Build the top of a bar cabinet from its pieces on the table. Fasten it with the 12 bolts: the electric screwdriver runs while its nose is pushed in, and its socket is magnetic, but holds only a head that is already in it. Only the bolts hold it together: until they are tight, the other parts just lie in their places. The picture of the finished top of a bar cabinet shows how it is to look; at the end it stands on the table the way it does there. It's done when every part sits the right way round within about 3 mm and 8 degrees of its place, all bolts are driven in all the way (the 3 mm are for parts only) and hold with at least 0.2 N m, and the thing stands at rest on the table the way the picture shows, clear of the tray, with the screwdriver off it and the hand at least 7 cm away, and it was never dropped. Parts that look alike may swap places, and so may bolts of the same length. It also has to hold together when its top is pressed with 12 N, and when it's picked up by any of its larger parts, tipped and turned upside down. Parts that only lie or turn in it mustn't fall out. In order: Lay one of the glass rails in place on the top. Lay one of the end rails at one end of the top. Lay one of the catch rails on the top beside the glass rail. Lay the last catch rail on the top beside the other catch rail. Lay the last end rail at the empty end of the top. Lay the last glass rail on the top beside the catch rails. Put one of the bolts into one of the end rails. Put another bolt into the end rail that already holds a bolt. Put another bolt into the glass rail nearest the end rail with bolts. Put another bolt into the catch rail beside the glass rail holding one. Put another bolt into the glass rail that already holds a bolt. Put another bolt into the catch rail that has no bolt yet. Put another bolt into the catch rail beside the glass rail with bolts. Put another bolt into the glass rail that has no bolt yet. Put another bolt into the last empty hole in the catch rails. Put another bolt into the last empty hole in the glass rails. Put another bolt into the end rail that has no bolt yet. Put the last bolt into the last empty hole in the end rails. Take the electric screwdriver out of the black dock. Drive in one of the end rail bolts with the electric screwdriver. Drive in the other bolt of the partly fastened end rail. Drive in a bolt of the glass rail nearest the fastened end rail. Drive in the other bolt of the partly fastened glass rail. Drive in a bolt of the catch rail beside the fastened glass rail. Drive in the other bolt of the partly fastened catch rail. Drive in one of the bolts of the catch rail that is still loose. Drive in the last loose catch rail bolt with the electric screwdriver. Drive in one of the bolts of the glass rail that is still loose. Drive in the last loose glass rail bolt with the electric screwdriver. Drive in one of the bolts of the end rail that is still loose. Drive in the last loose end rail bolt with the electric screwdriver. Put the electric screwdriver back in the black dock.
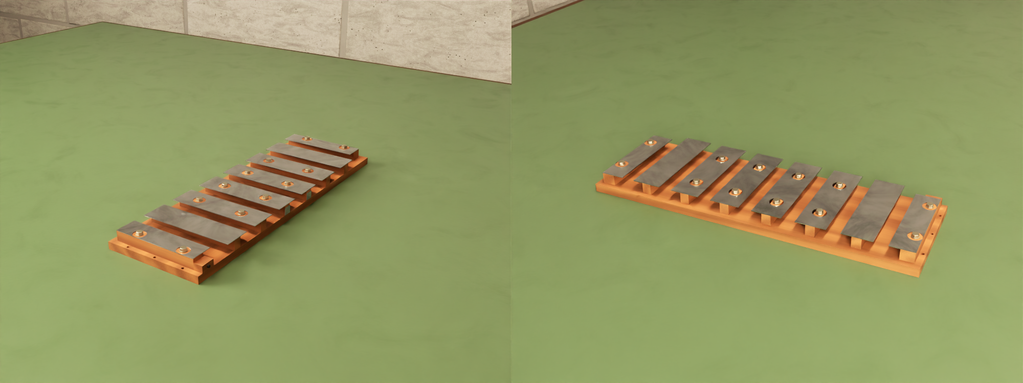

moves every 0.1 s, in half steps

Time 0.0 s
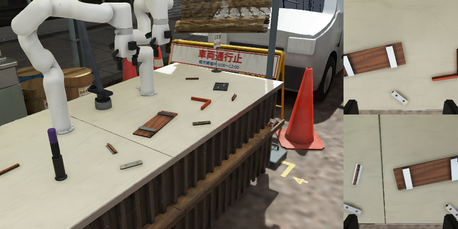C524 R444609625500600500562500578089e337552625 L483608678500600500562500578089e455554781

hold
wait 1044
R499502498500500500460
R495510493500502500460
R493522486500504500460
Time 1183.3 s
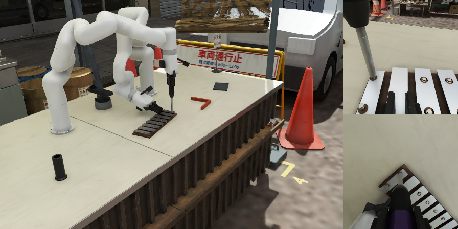C524 R494645671501600499537499407028e394566636 L476683667585537463460500408013e438561726

R500500500
hold
hold
hold
hold
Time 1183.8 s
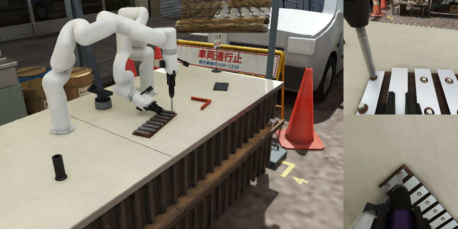C524 R494645671501600499537499407028e394566636 L476683667585537463460500408013e438561726

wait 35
R500504500
R500506500
R500510500
R500512500
R500512500
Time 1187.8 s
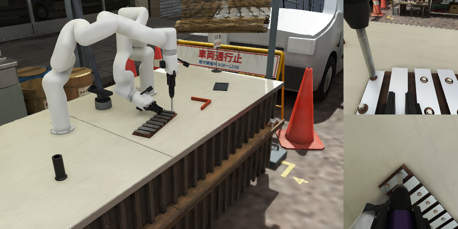C524 R494645671501600499537499407028e394566636 L476683667585537463460500408013e438561726

R500512500
hold
R498514501
hold
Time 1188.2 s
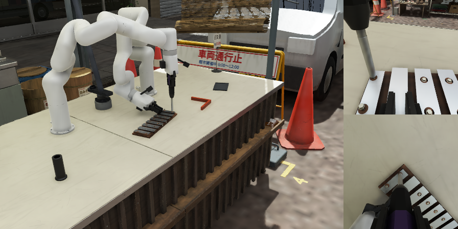C524 R494646671501600499537499407028e394566636 L476683667585537463460500408013e438561726

hold
R499512498
R499514498
hold
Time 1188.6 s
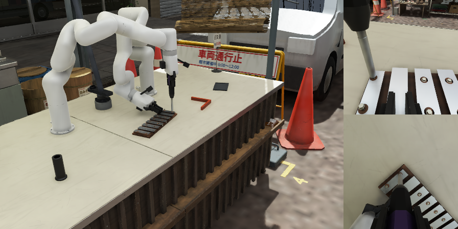C524 R494646671501600499537499407028e394566636 L476683667585537463460500408013e438561726

hold
R500514500
hold
hold
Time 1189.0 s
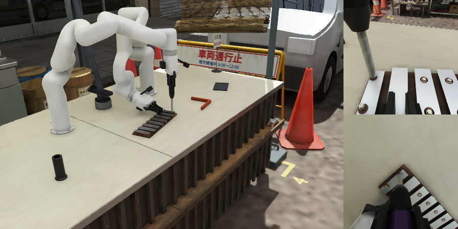C524 R494646671501600499537499407028e394566636 L476683667585537463460500408013e438561726

R497514499
R497516499
hold
hold
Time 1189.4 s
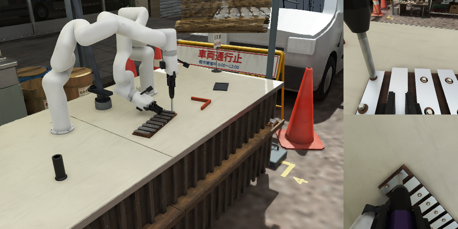C524 R494646671501600499537499407028e394566636 L476683667585537463460500408013e438561726

hold
hold
hold
R500516500
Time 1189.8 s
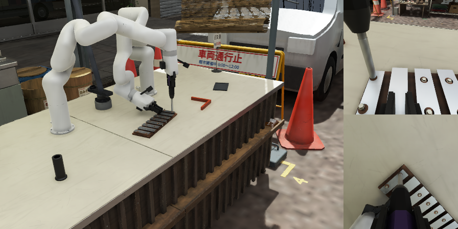C524 R494647671501600499537499407028e394566636 L476683667585537463460500408013e438561726

hold
hold
hold
hold
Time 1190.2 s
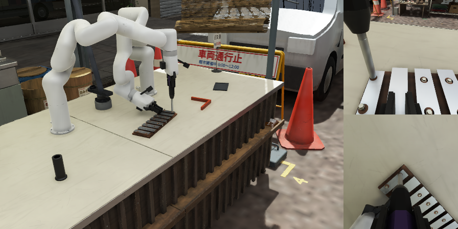C524 R494647671501600499537499407028e395566636 L476683667585537463460500408013e438561726

hold
hold
hold
hold
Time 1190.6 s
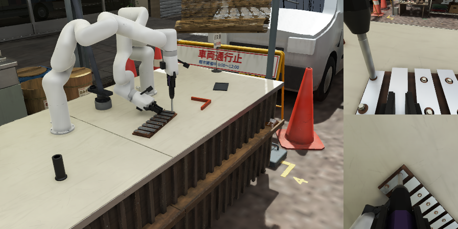C524 R494647671501600499537499407028e395566636 L476683667585537463460500408013e438561726

R497516499
hold
hold
hold
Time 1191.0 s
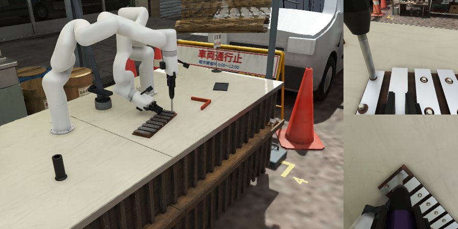C524 R494647671501600499537499407028e394566636 L476683667585537463460500408013e438561726

hold
hold
hold
R499516498
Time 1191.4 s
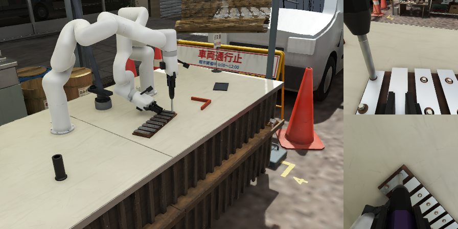C524 R494647671501600499537499407028e394566636 L476683667585537463460500408013e438561726

hold
hold
hold
hold
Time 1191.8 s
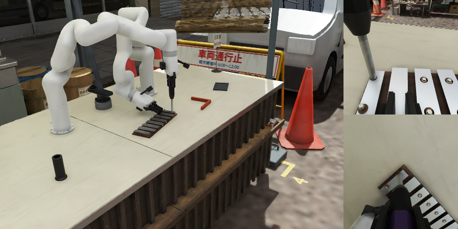C524 R494647671501600499537499407028e394566636 L476683667585537463460500408013e438561726

hold
hold
hold
R498516501
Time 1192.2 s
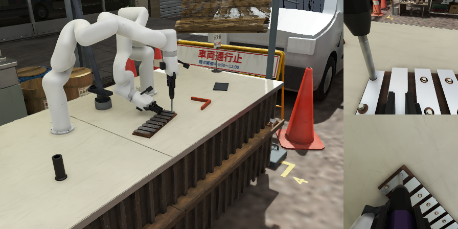C524 R494647671501600499537499407028e394566636 L476683667585537463460500408013e438561726

hold
hold
R499514498
hold
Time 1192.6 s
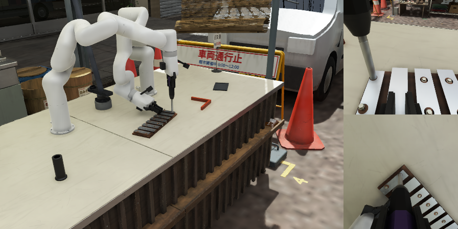C524 R494647671501600499538499407028e395566636 L476683667585537463460500408013e438561726

hold
hold
R497516499
hold
hold
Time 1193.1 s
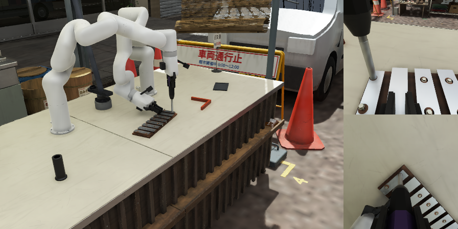C524 R494647671501600499537499407028e394566636 L476683667585537463460500408013e438561726

hold
hold
hold
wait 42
R500514500
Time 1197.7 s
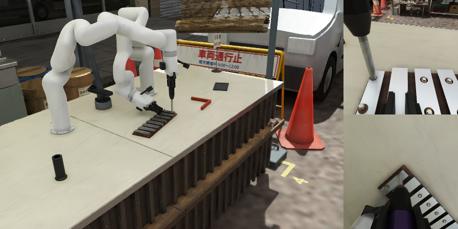C524 R494647671501600499537499407028e394566636 L476683667585537463460500408013e438561726

R500506500
R498494501
R498478501
R498466501
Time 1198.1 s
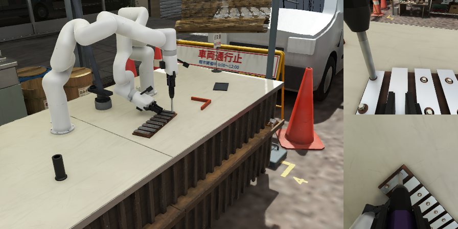C524 R494645671501600499537499407028e394566636 L476683667585537463460500408013e438561726

R495460503500494500500
R489476505500488500500
R474498508501480502500
R465500509500472500500
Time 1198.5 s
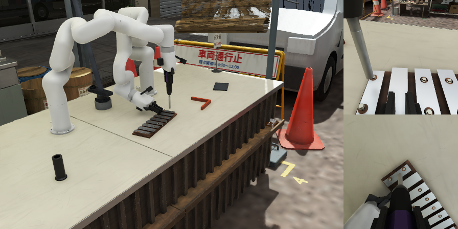C524 R490641673501600500547499412028e391564636 L476683667585537463460500408013e438561726

R461494514501468497500
R460500513500468500500
R467504508499474503500
R480506506500484500500
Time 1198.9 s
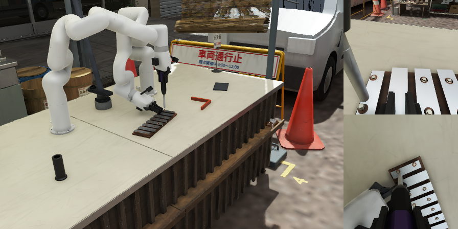C524 R483642675501600500565499424028e385560636 L476683667585537463460500408013e438561726

R491504504500492500500
R496502501
hold
R500498500
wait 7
